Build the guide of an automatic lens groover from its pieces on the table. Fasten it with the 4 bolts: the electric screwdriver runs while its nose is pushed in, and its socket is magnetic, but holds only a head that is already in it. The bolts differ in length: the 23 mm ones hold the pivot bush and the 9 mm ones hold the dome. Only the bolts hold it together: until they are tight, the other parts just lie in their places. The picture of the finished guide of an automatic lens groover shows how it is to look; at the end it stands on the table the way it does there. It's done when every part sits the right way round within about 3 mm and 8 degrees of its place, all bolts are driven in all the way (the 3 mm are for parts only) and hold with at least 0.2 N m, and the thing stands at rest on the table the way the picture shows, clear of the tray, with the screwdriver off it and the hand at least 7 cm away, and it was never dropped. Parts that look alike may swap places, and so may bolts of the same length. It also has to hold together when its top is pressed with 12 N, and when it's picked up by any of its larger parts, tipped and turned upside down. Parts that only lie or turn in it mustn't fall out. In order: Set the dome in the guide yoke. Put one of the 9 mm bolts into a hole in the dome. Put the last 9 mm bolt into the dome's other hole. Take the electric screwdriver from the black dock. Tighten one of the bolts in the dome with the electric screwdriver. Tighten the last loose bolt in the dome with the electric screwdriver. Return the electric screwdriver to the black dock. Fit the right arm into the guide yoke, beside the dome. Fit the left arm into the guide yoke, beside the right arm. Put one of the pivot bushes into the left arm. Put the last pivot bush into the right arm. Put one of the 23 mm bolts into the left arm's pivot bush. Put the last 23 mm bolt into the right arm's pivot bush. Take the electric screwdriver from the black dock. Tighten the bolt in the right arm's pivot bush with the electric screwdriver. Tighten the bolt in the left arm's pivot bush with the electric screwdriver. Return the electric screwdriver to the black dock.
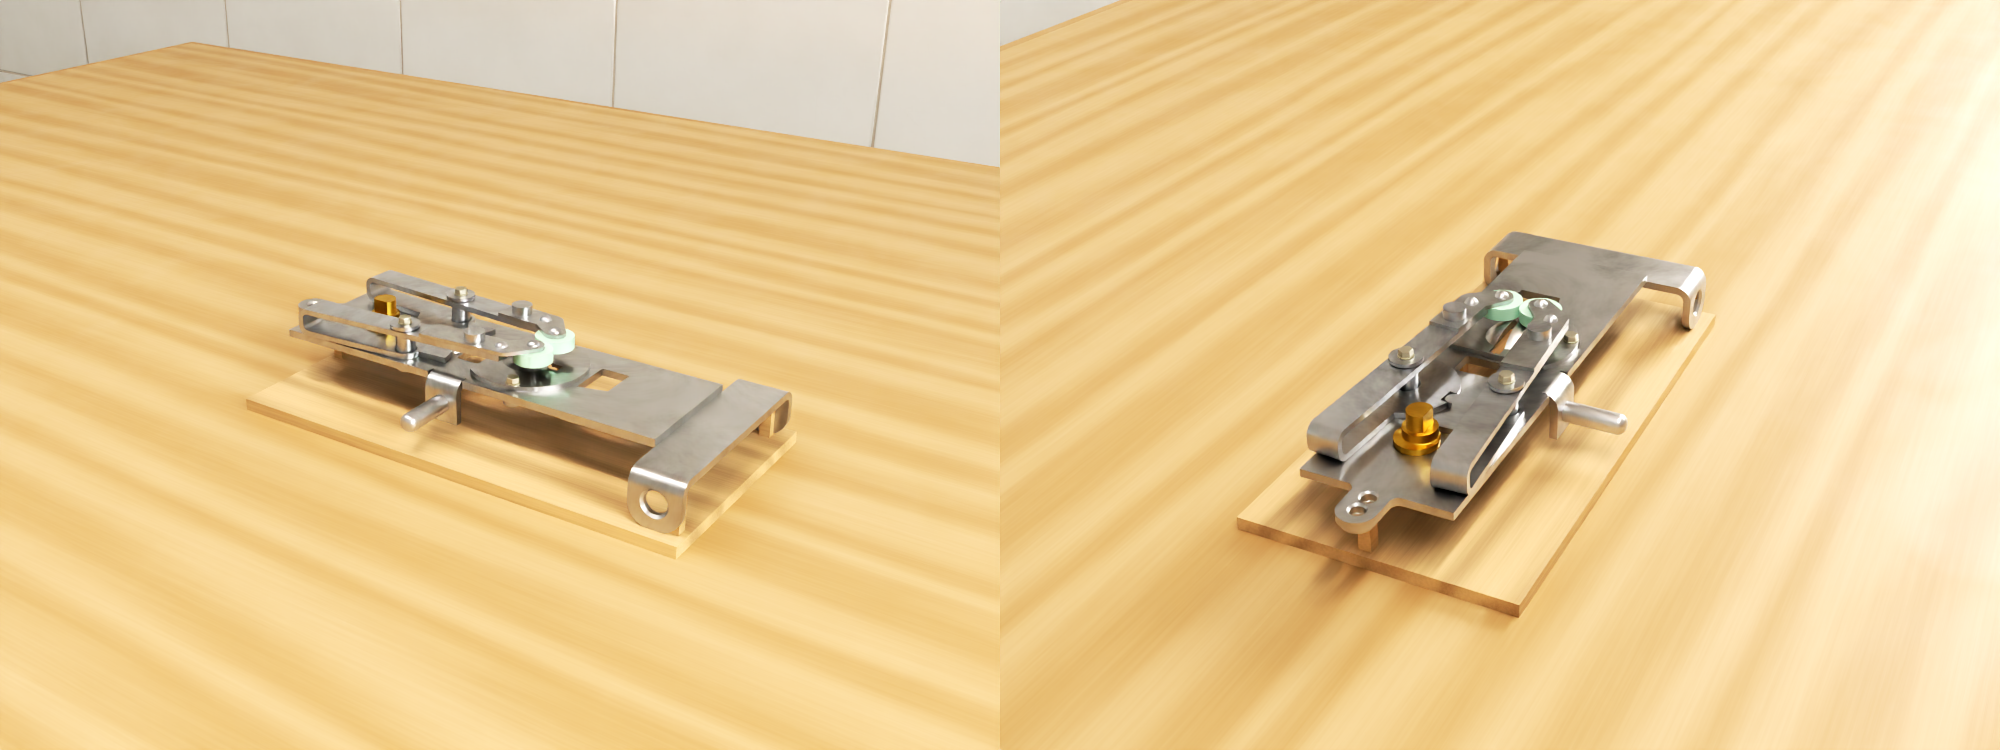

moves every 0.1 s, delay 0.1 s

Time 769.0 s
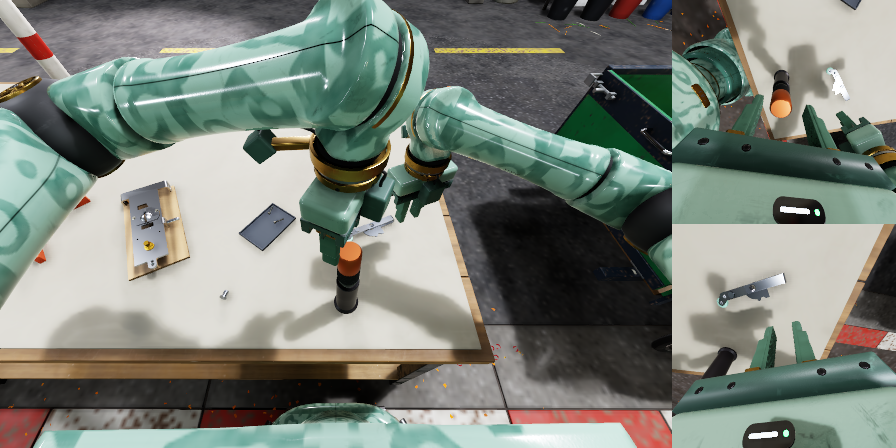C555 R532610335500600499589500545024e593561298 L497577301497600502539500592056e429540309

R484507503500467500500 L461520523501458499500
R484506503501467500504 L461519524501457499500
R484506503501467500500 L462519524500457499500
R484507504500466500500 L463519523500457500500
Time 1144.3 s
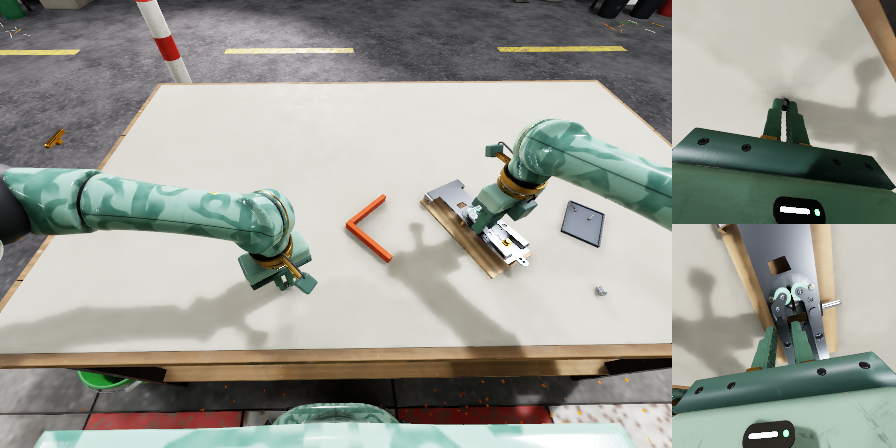C555 R576618335499600501591500542022e619558276 L471627306501600499414500448008e401554298

R482476491493506511500 L501481499
R471479487489509518500 L503480500500500498500
R463480485486512524500 L507479501499499491500
R459481483484513526500 L509479500498499484500
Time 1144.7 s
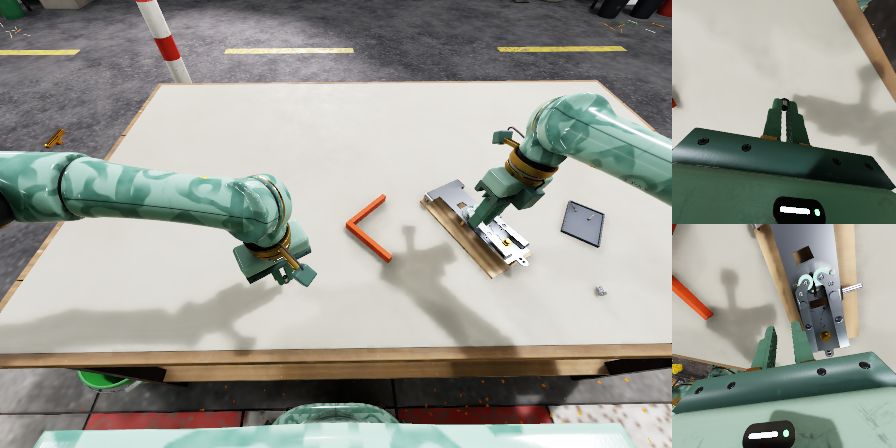C555 R565609331475596489592527529022e619555276 L473619306506600499415505448008e399550298

R457480482484513527500 L510478500497499481500
R457479481484514528505 L510477500498499480500
R458477481483514528500 L512475500498499480500
R458476482483514528497 L513474500498499480500
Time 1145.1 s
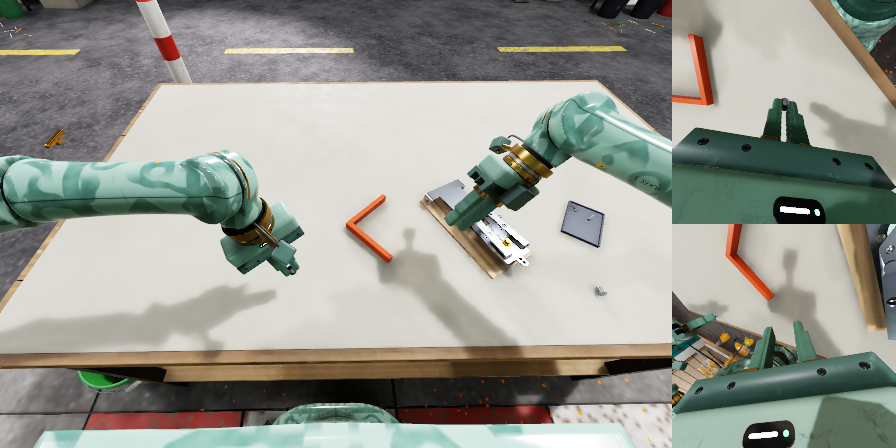C555 R547600323438575477577564500027e620558274 L477609307534594497420527446008e389552291

R459476482484514528500 L512474500497499480500
R460476482484514528500 L511474500497499480500
R461475483484513527500 L510474501498499480500
R461476484484514528500 L510474501498498480500
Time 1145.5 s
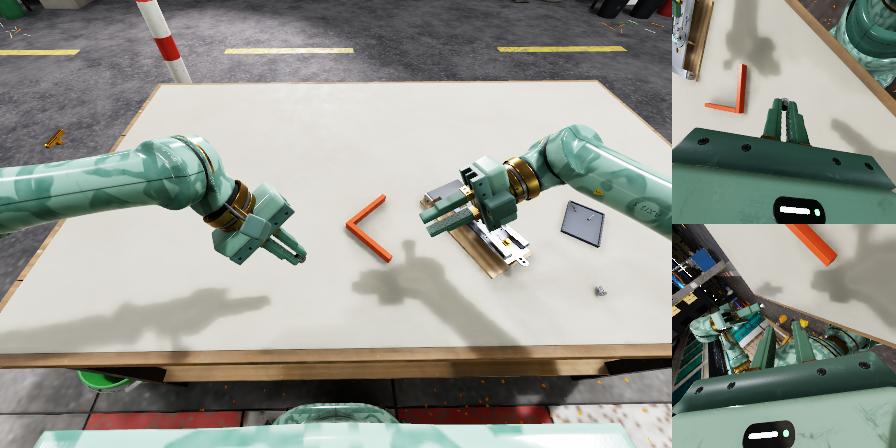C555 R532591316413543478548584474024e621562270 L482599307557582494430544444008e383553286

R461477484484514528500e494534478 L510475500497498480500
R462477485484514528500e487547473 L511475500497499480500
R464477487484514528504e478554469 L510474500498499481500
R468478490485513525500e472554468 L509473500498499481500
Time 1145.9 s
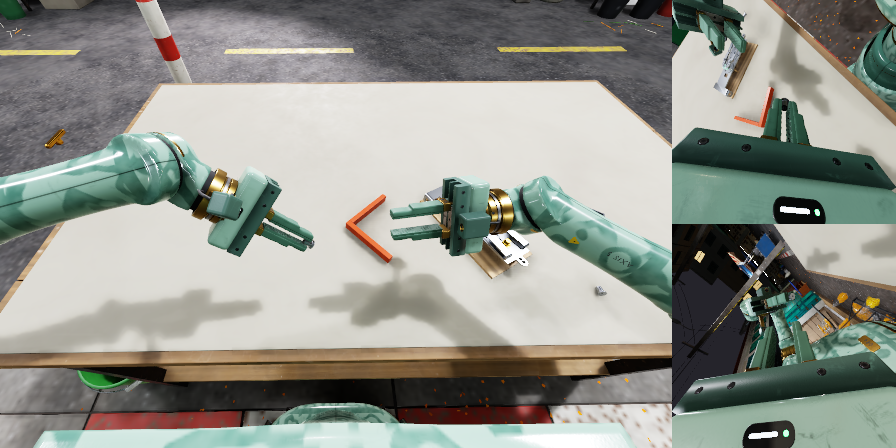C555 R514580309400496494500583445028e616581258 L486587308580559493449562440008e378557278

R472481492489510519500e469545473 L509472500498499480500
R474485494493507513500e470535482 L509472501497499480500
R476490497e475523494 L509472501497499480500
R480495499499501502500 L508477501498499482500
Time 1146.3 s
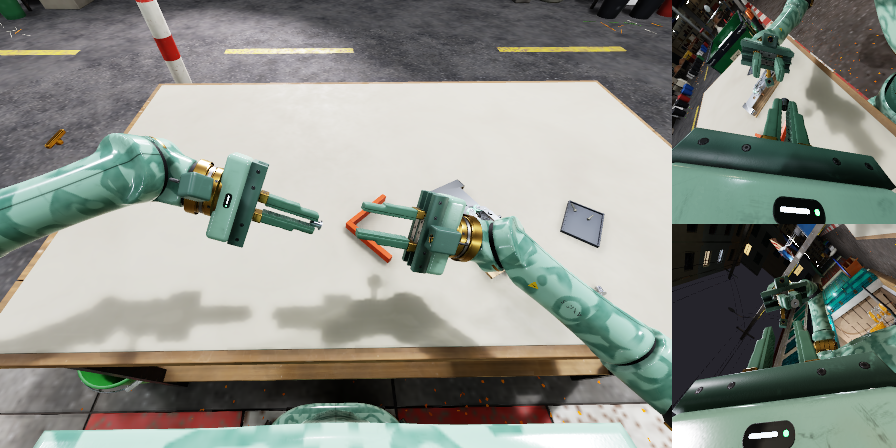C555 R504573307403477505479575437028e607594251 L490576308593537493467571438008e377561275

R487497500499500501503 L505485500499499489500
R494499499 L503493499499500495500
R499499499500500500496
hold
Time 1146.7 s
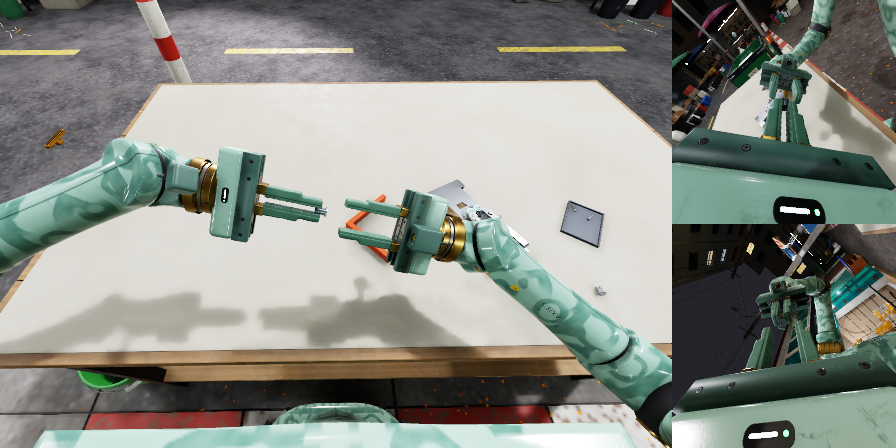C555 R499573307403476506478574436025e602598252 L491571308597523493478574436008e378566273

R500500500
hold
hold
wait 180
R498499500500501499500
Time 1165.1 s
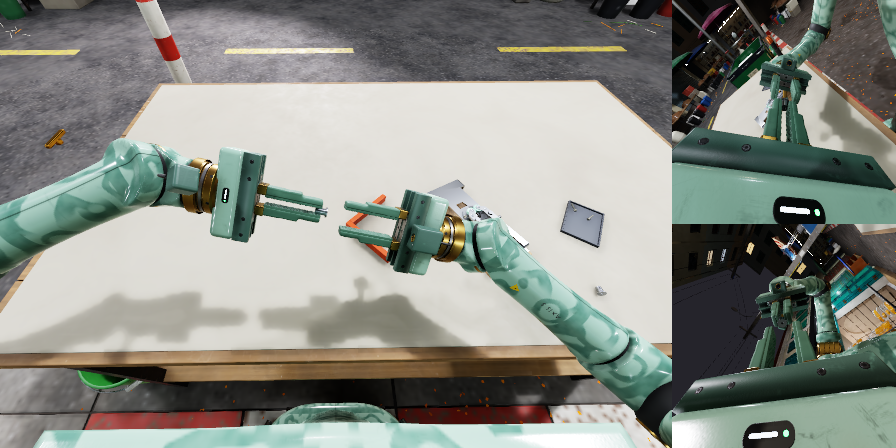C555 R499573307403476506478574436025e602598252 L492571308597524493478574436008e378566273

R492496501
R486495501500502499500
R486495502
R489496501
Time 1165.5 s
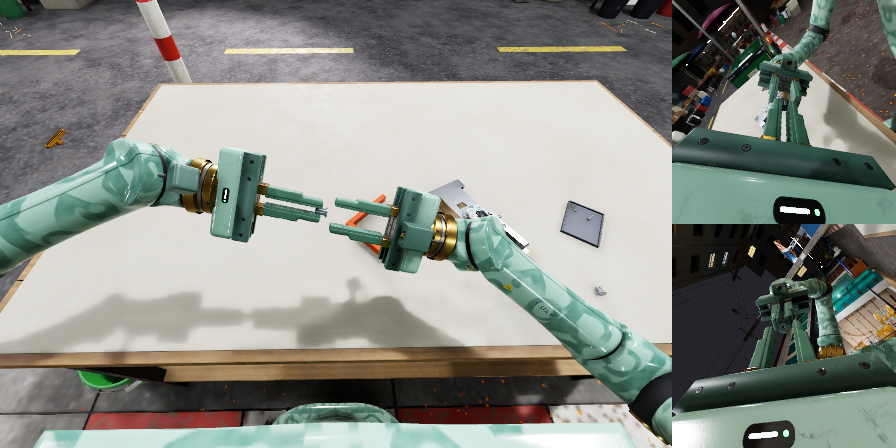C555 R495571308403477508478574437025e601598255 L492571308597524493478574436008e378566273

hold
R498500500
R500500500
hold
hold
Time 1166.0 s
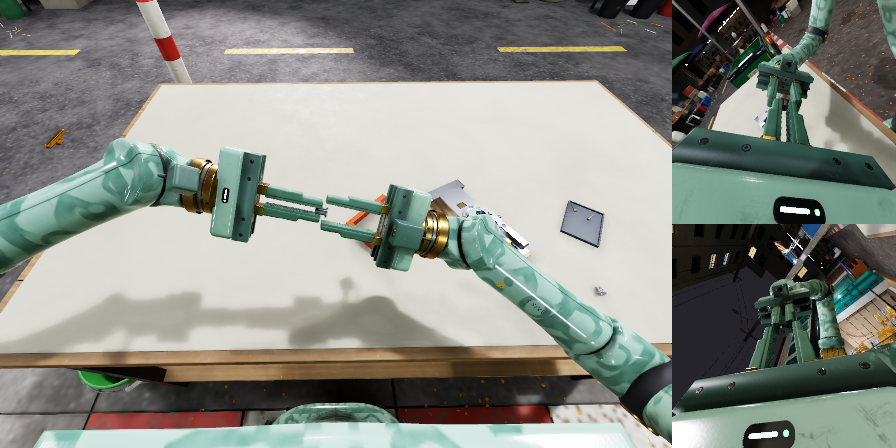C555 R493571308403477508478574437025e599598257 L492571308597524493478574436008e378566273

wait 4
R501500499
hold
R501499500
hold
hold
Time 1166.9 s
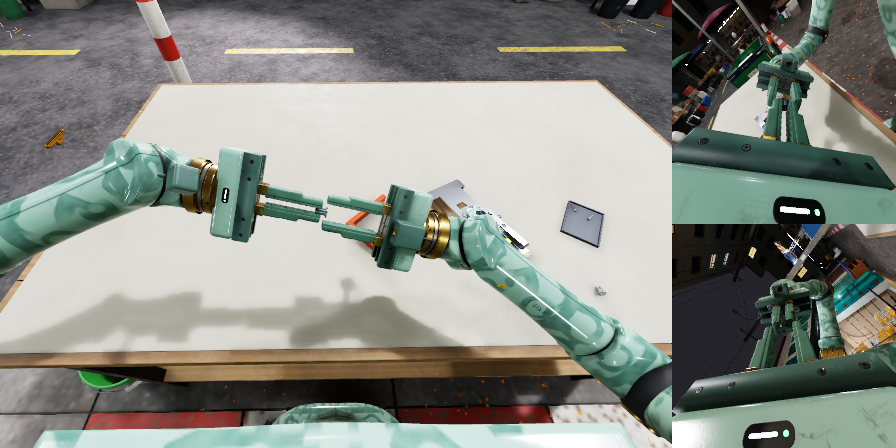C555 R493571308403477508478574437025e600598257 L492571308597524493478574436008e378566273

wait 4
R500500499500500499475
hold
hold
hold
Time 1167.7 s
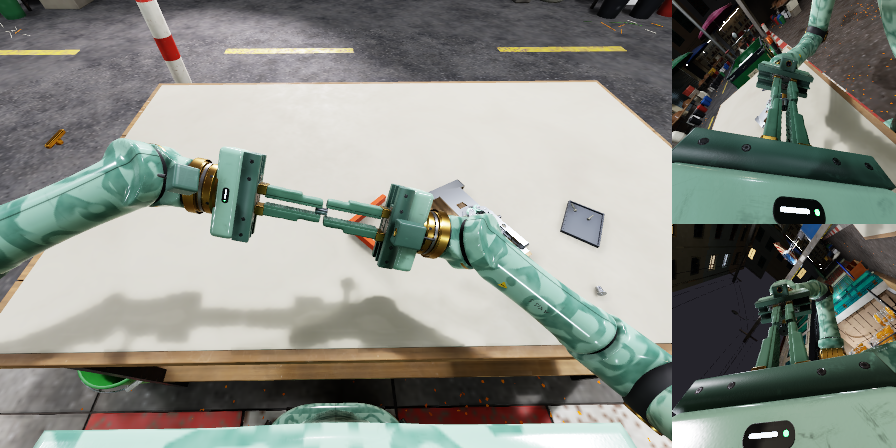C555 R493571308403478508478574437014e600597257 L492571308597523493478574436008e378566273

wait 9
L500500500500500500515
L500500500500500500512
hold
hold
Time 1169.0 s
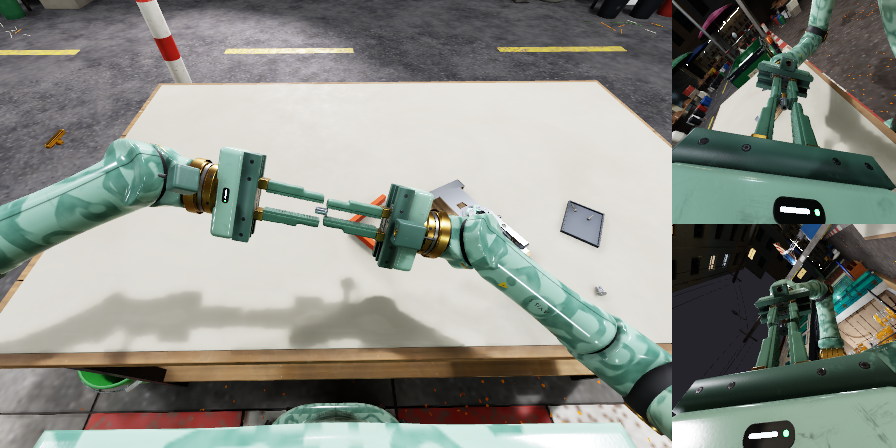C555 R493571308403478508478574437014e600597257 L492571308597523493478574436020e378566273

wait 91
R503500499 L498499499
R515504499501499498500 L491497500
R527510500504496494500 L483496501
R533515503509491486500 L479498502501500501500
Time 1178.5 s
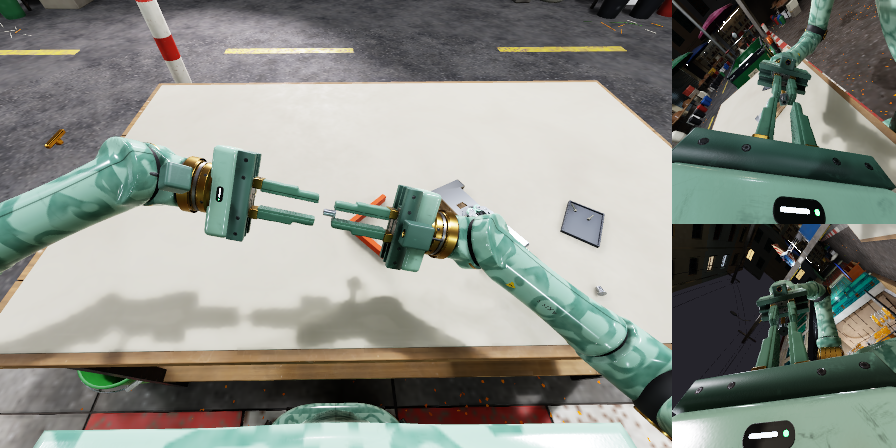C555 R499573308402482505483577438014e604595255 L488570309597523494478574436020e376565271

R536518507514487478500 L477501502503503503500
R540520510516485474500 L475508501507509509500
R543522510517485473500 L473514500511513515500
R544523511517485473500 L471518500513515518500
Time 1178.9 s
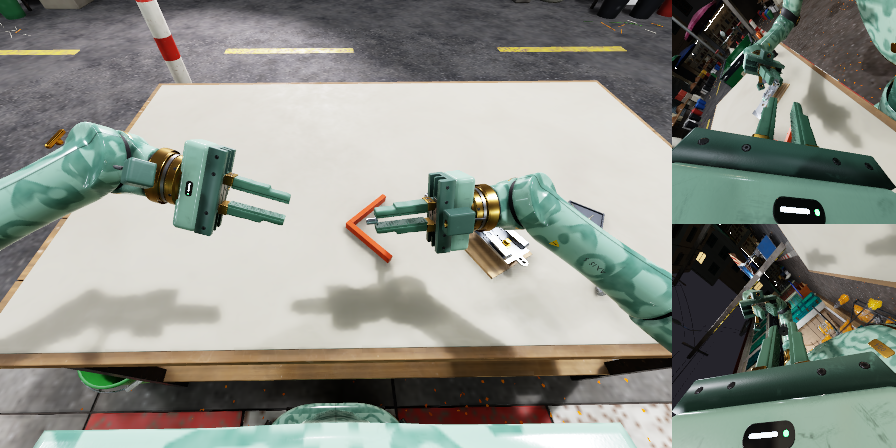C555 R513580311402513488517587454014e613584261 L478572309594533488466576444020e373563268

R545523512517485473500 L469520500514516519500
R546523513517484472500 L466521501514516519500e498484507
R546522513516484472500 L466521502514516519500
R548520514517485472500 L467521503514516519500
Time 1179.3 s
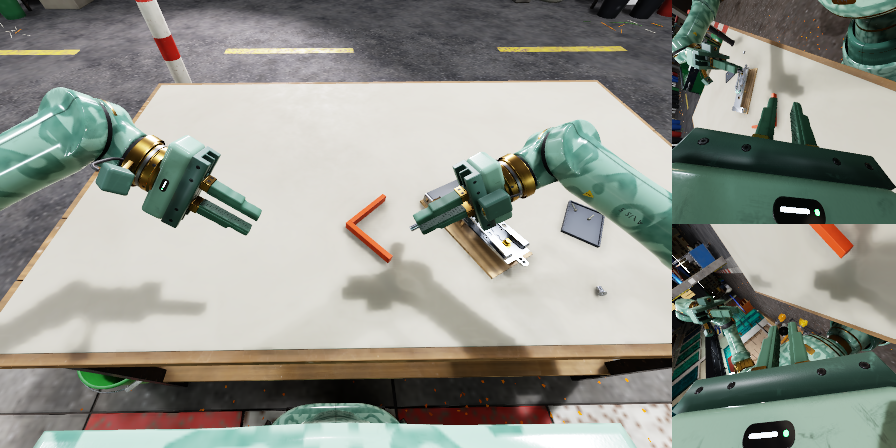C555 R535591317422558475562578488014e618568271 L463581309574563477433570474020e372555270

R549518514517485473500 L469521503513516519500
R550517513517485472500 L468521503513516519500
R551517515517485472500 L467520503514516519500
R551517516517485472500 L467519503514516519500
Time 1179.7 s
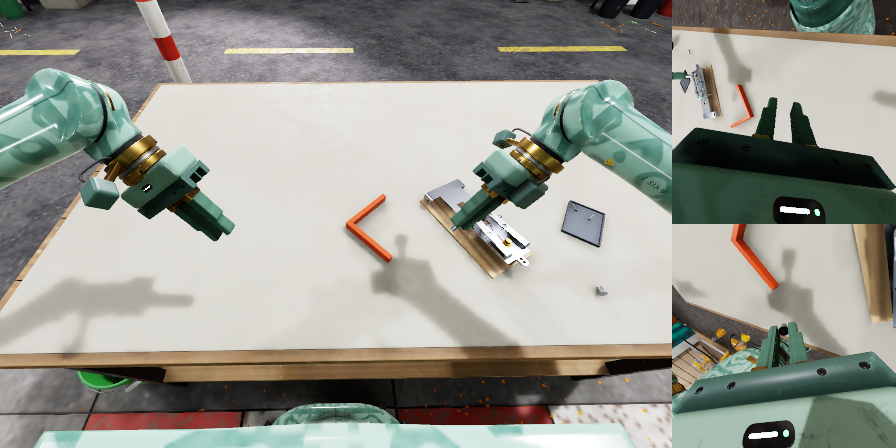C555 R556599323456588480586547520014e620560274 L449590311549584477414551504020e372552272

R551517517517485472500 L467519504514516519500
R546516515517485473500 L466519505514516519500
R539515513515487476500 L466518505514516519500
R525518508509492485500 L466518506514515519500
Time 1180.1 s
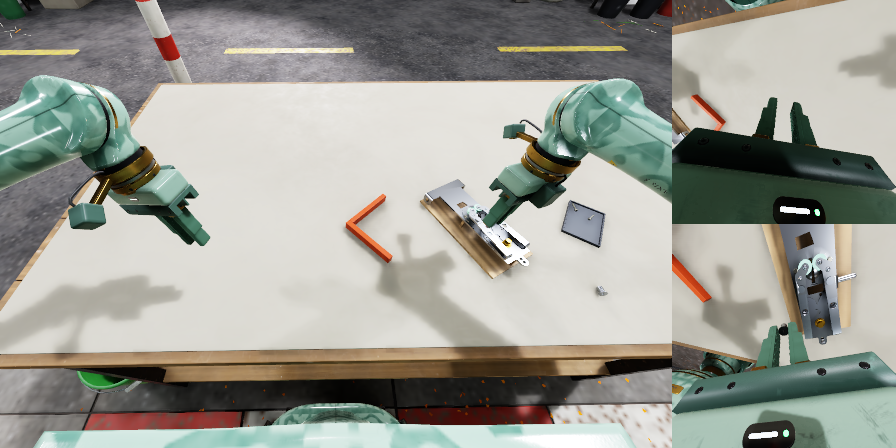C555 R574606329491599495589510544014e620559273 L437598312523596486408526530020e371551271

R512519504 L470516506513514517500
R503514502 L480510505508510512500
R500506501 L490504503504505506500
L497501501
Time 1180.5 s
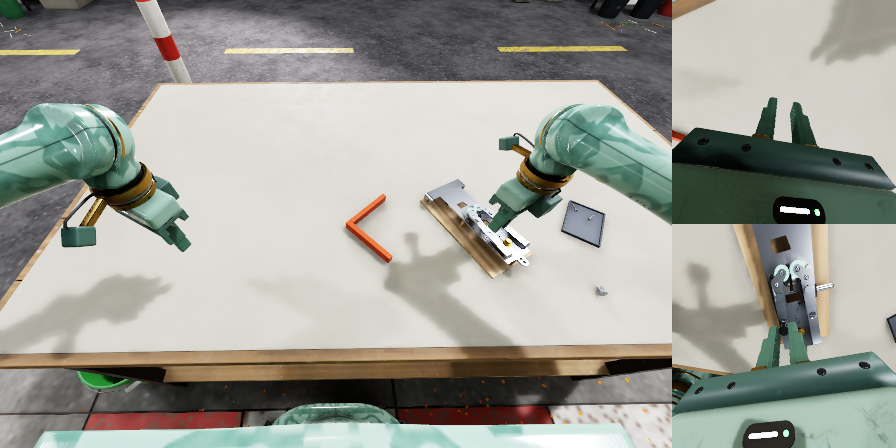C555 R578612331500600500588500548014e620562271 L426603315501600499412502548020e370552268

R500500500
hold
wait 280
R500501499
R500504499
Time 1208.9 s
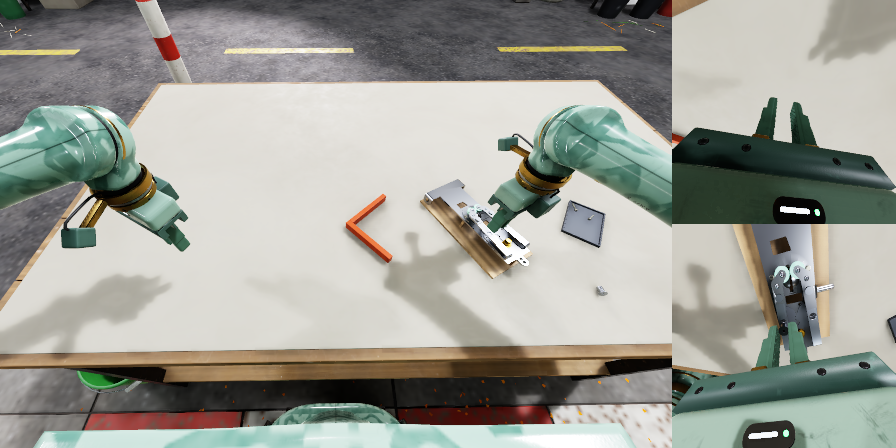C555 R578613331500600500588500548014e620562272 L426603315501600500412501548020e370552268

R500505499
R500504500
R500502500
hold
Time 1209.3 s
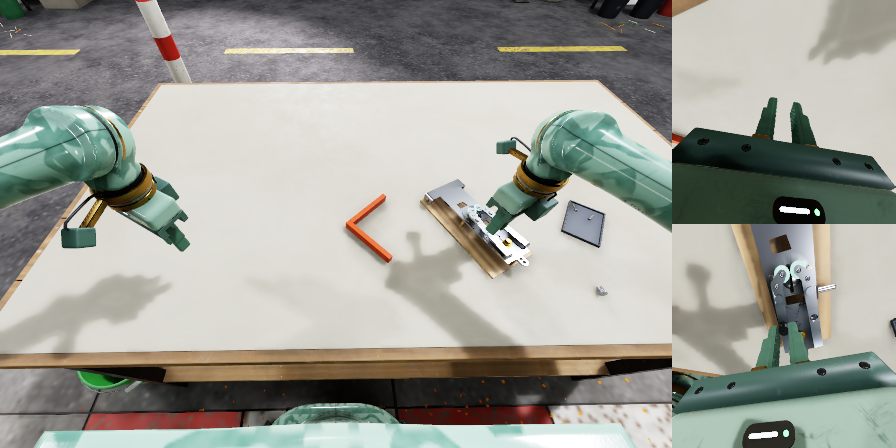C555 R578614331500600500588500548014e620563271 L426603315501600500412501548020e370552268

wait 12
R500500499
R500501499
R500502499499500501500
R500502500
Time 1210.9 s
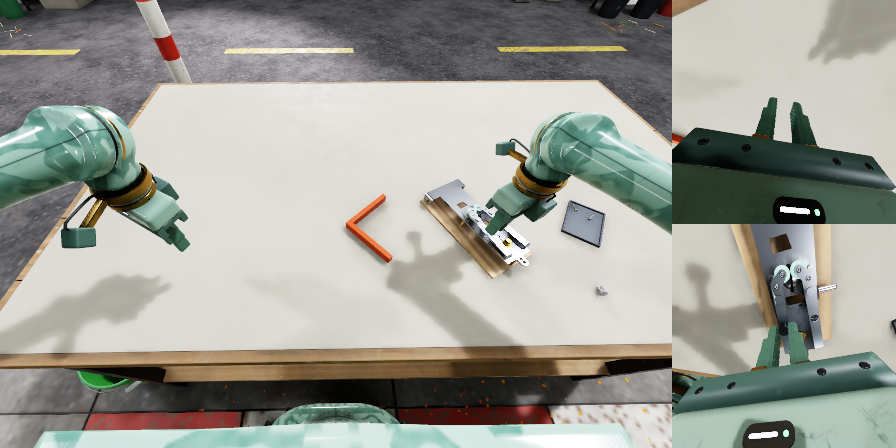C555 R578615331499600500588501548014e620563271 L426603315501600500412501548020e370552268

hold
hold
R499500499
hold
hold
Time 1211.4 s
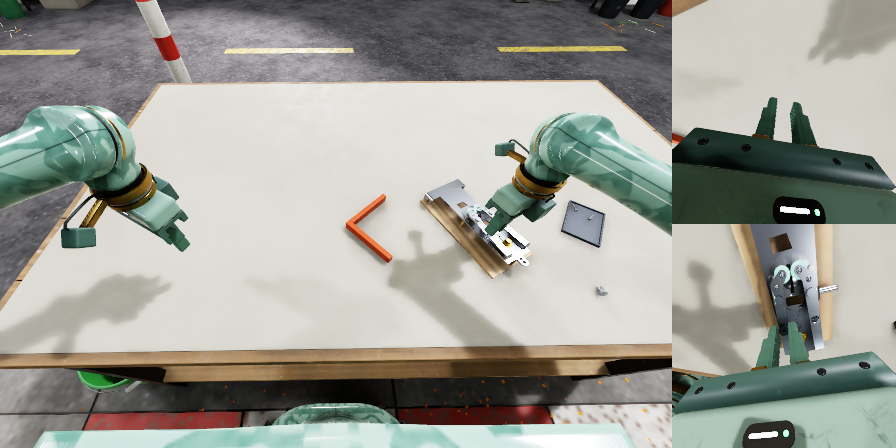C555 R578616331499600499588501548014e620563271 L426603315501600500412501548020e370552268

R501500500
hold
R501501500
hold
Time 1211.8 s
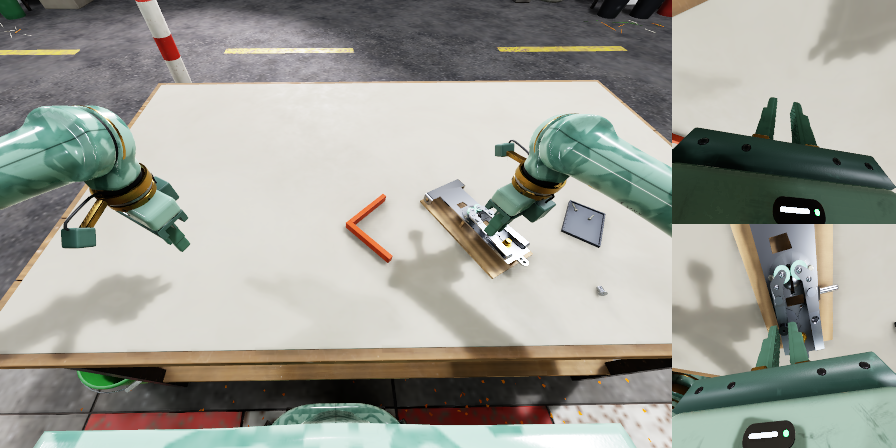C555 R578616331499600499588501548014e620563271 L426603315501600500412501548020e370552268

R500501499
hold
R500501500
R500503500
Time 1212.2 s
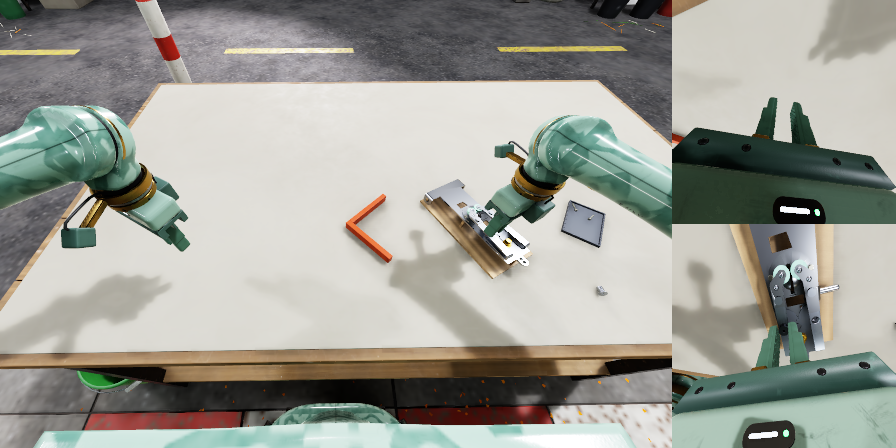C555 R579617331499600499588501548014e620564271 L426603315501600500412501548020e370552268

R500504500
R500504499
R500503499
R500502499
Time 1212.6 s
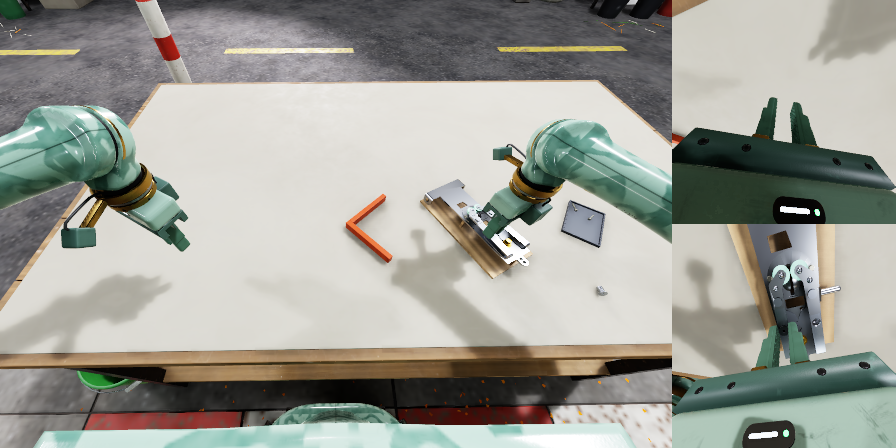C555 R579618331499600499588501548014e620564271 L426603315501600500412501548020e370552268

R500502499e498505499
R499503500
hold
R500500499
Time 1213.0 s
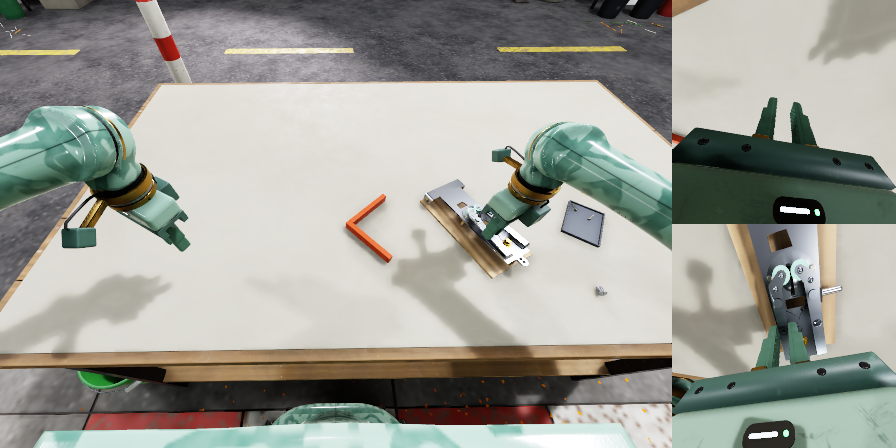C555 R578619331499600500588501548014e619566271 L426604315501600500412501548020e370552269

hold
hold
hold
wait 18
R500500500500500500515
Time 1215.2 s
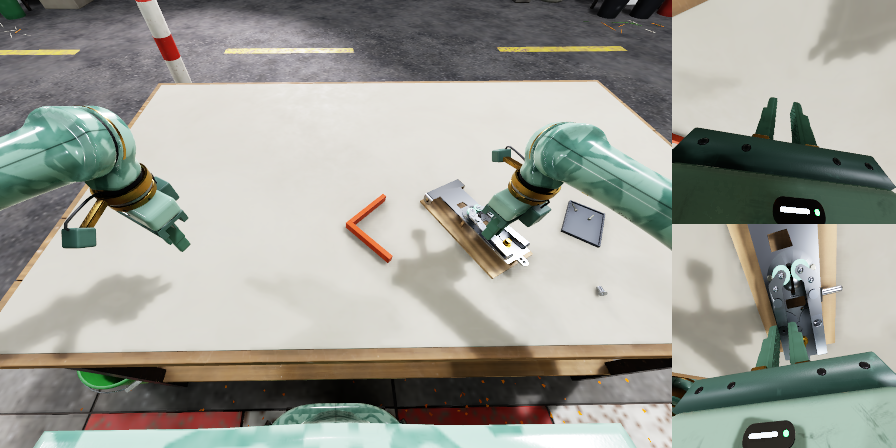C555 R578619331499600499588501548014e619566271 L426604315501600500412501548020e370552268

R500500500500500500508
hold
R500499499
hold
hold
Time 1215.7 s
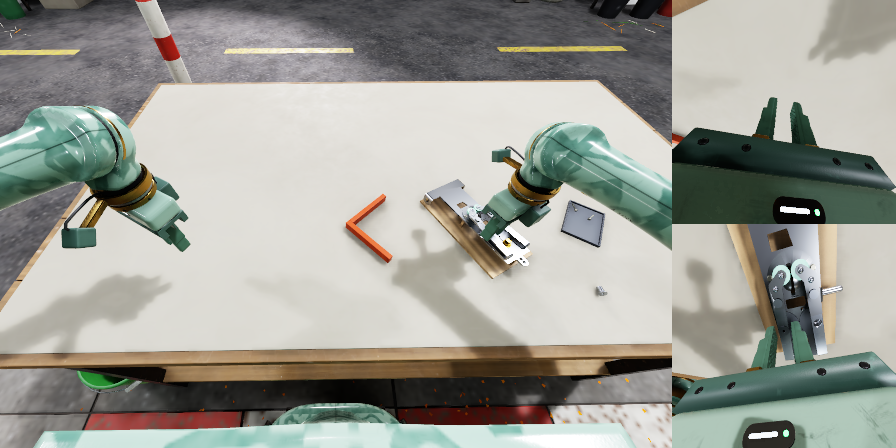C555 R578619330499600499588501548022e619566271 L426604315501600500412501548020e370552268

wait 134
R500493499
R500482499
R507481495500503500500
R519489491499508501500
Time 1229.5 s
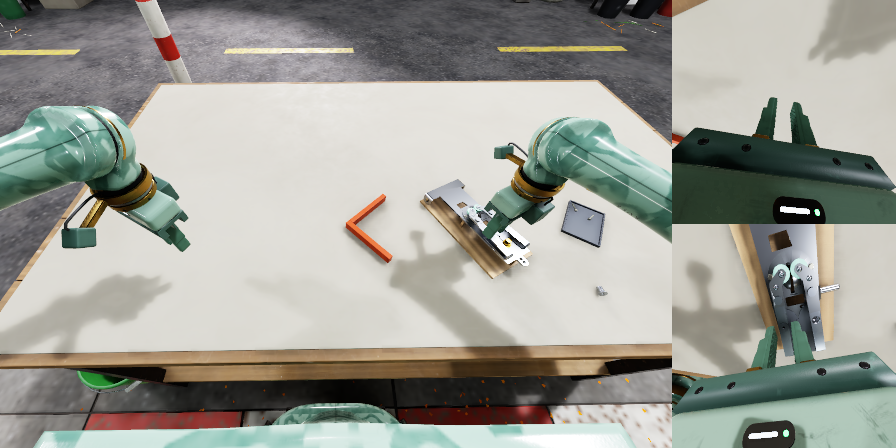C555 R578616330499600499588501548022e620564271 L426604315501600499412501548020e370552268

R531498486497512502500
R538503482497515502500
R540505480497516502500
R539507478497516502504
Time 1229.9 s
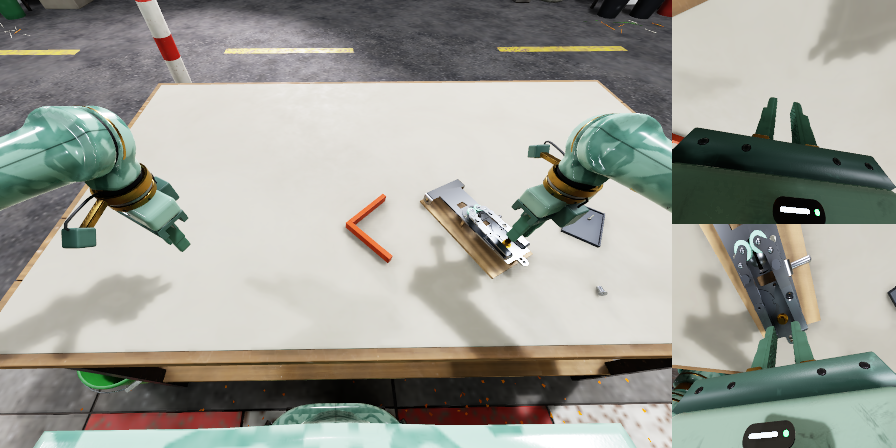C555 R592614324496600497595505530022e628557259 L426604315501600499412501548020e370552268

R539507478498516501500
R541506479500515499500
R544505480501514498500
R544505481501514497500
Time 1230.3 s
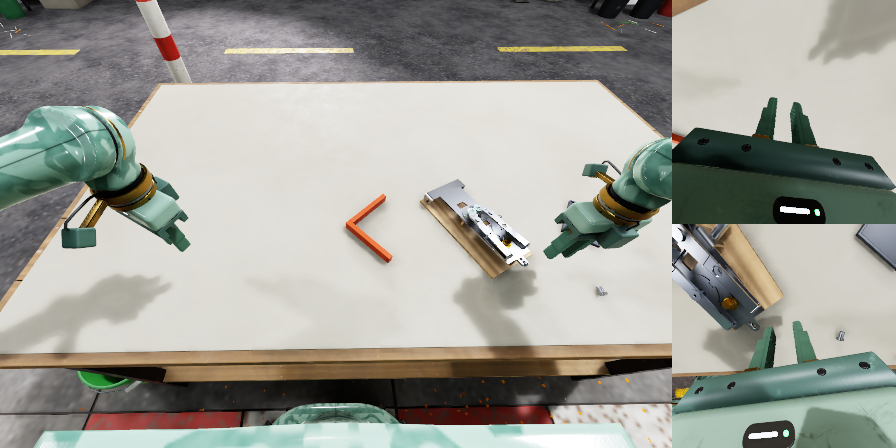C555 R610617315495600496600506507026e634547247 L426604315501600499412501548020e370552268

R543505481502514497500
R541506481502514497500
R531504485501511497500
R518503491501506498500
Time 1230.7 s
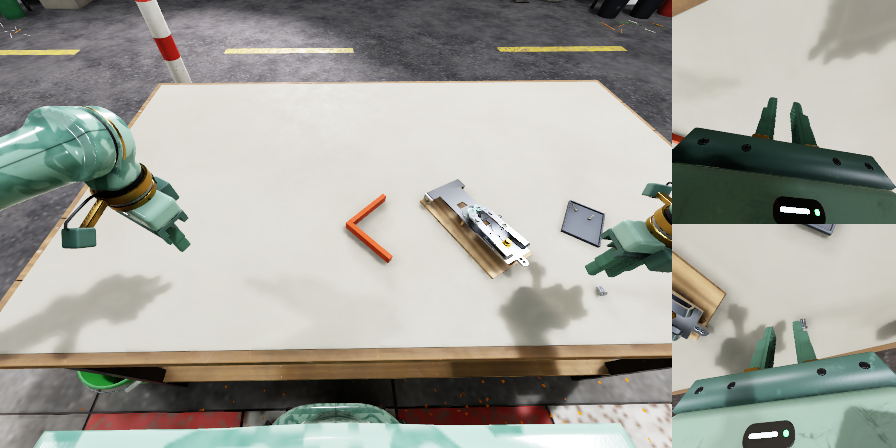C555 R628620307498600499599501487026e635538240 L426604315501600500412501548020e370552268

R507501496
R502500498
hold
R500500500
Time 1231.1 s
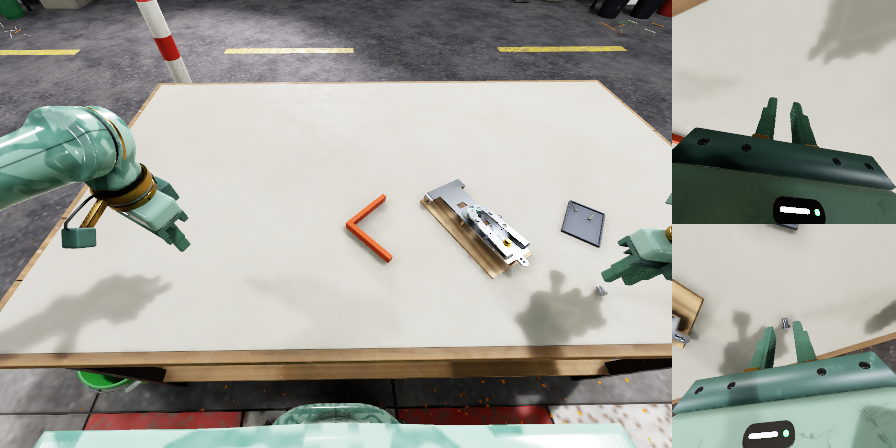C555 R631620306499600500599501484026e635537239 L426604315501600500412501548020e370552268

hold
hold
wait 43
R500500500500501500496
R500507500
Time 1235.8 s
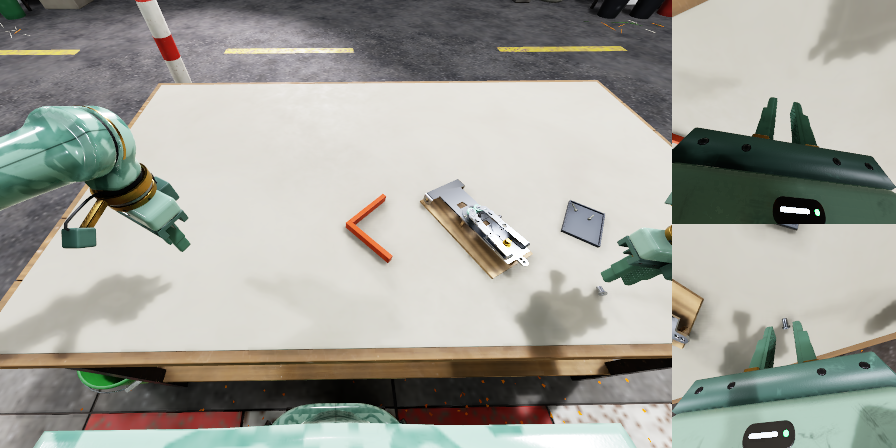C555 R631620306499600500599501483021e635537239 L426604315501600500412501548020e370552268

R501519499500500499500
R501524499
R501520499
R501514499
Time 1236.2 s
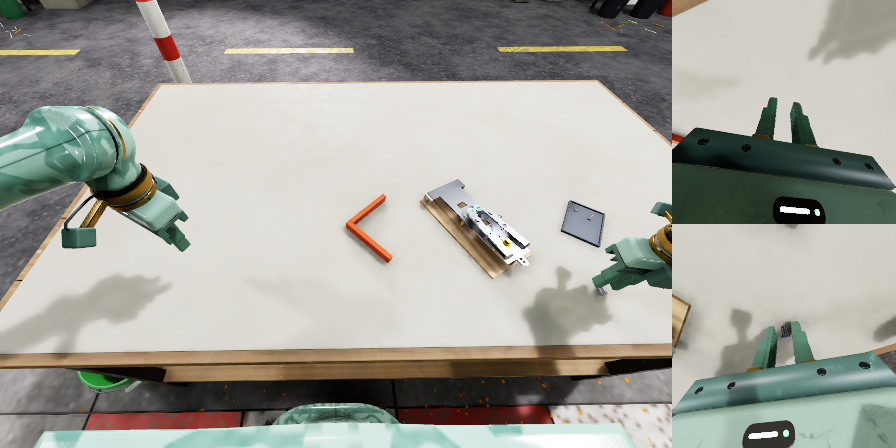C555 R631629306500600500599500483022e635541241 L426604315501600499412501548020e370552268

R501507500
R500502501
hold
hold
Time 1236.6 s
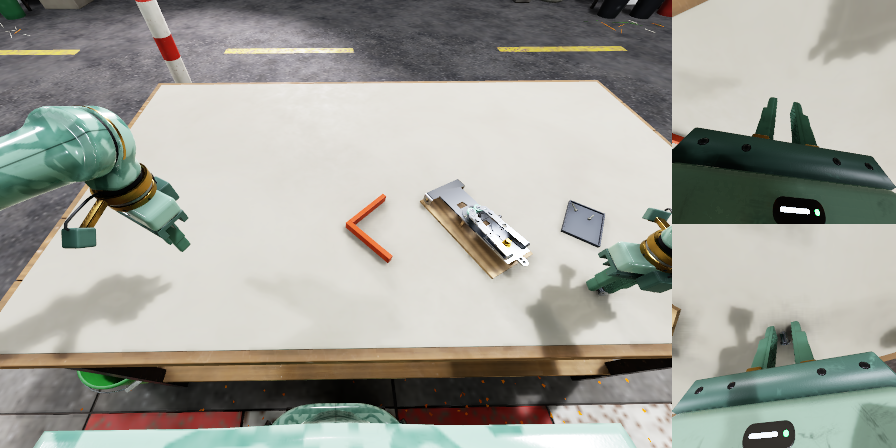C555 R631631306500600500599500483022e635543242 L426604315501600500412501548020e370552268

R500499500500500500479
hold
hold
hold
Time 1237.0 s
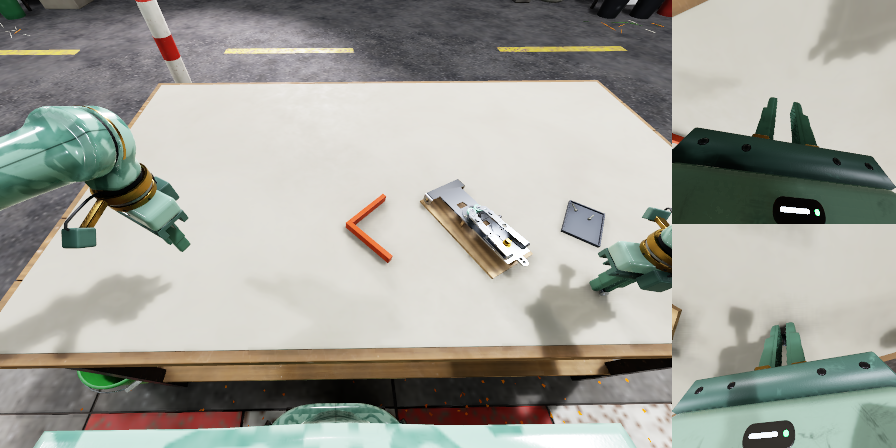C555 R631631306500600500599500483008e635543242 L426604315501600500412501548020e370552268

hold
hold
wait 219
R500498499
R500489499
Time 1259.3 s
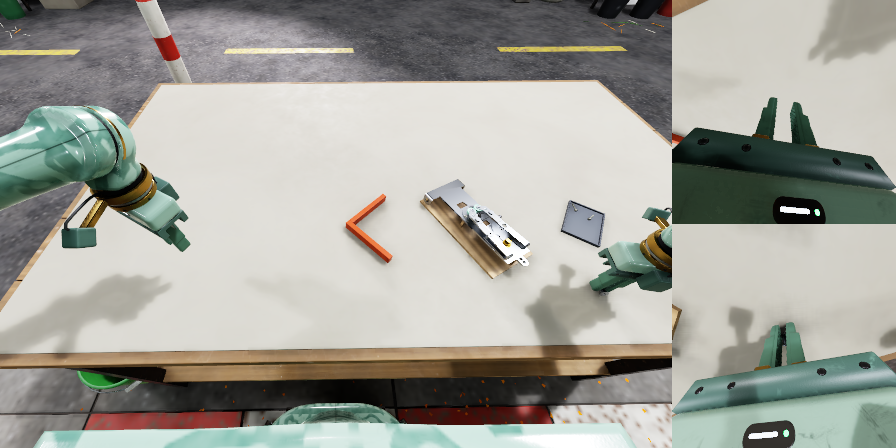C555 R631631306500600500599500483008e635543242 L426604315501600500412501548020e370552268

R500478501500499500500
R499471507500498500500
R498469512500497500500
R499467518500495500500
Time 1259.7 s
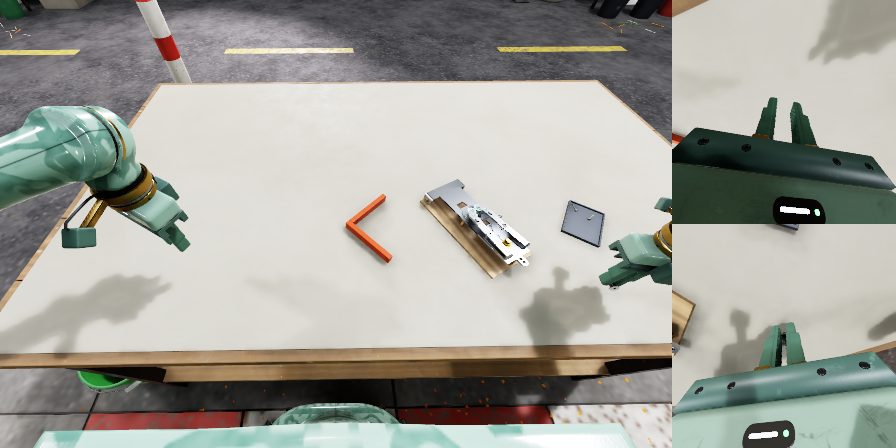C555 R631621308500600500599500485008e635539241 L426604315501600500412501548020e370552268

R501466521500494500500
R501465522500493500500
R501466521499493500500
R500465522499494500500
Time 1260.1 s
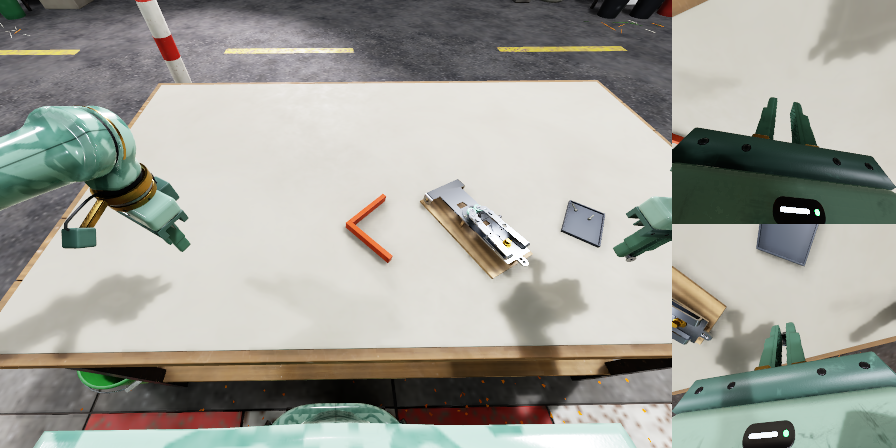C555 R631606317500600500600500495008e634543246 L426604315501600500412501548020e370552268

R500466522500494500500
R500477515
R499488507500498500500
R499496502
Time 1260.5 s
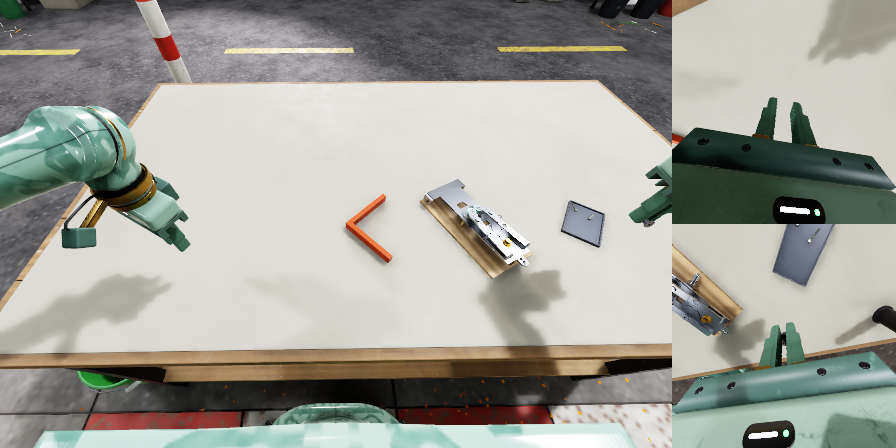C555 R631595324500600500600500501008e632547253 L426604315501600500412501548020e370552268

hold
hold
hold
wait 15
B500497500
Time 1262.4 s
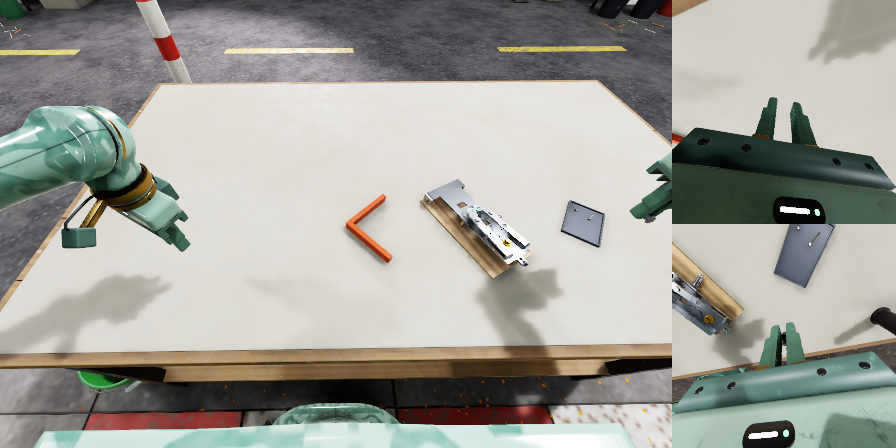C555 R631594325500600500600500502008e632547253 L426604315501600500412501548020e370552268

B500493500
B500487500
B500482500
B500477500
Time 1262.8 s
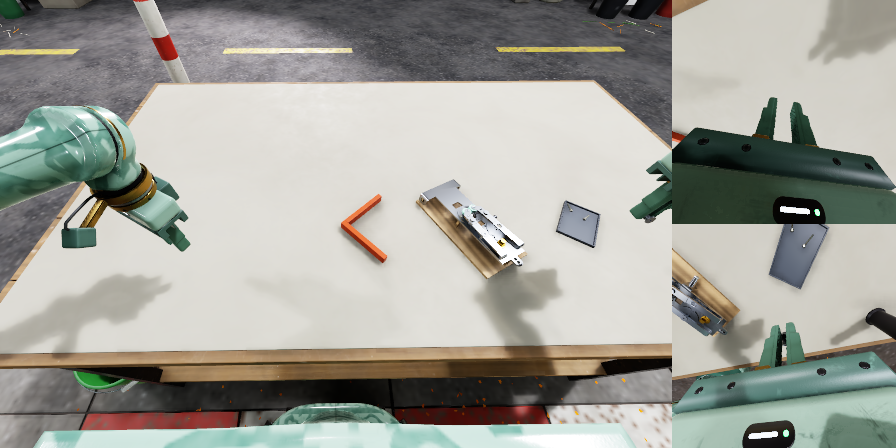C555 R631594325500600500600500502008e632547253 L426604315501600500412501548020e369552268

B500471500
B500466500
B499462500
B499458500
